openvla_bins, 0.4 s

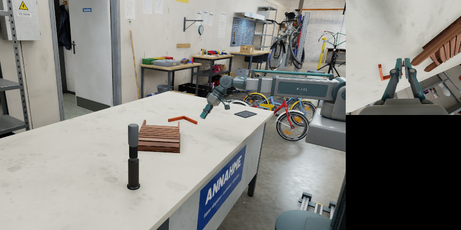R 174 4 1430, -52 82 26, -58 -11 -80, 6. Base. Camera 540, 4 -95 -31

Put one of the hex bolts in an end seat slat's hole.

78 141 80 175 65 118 10 128 128 128
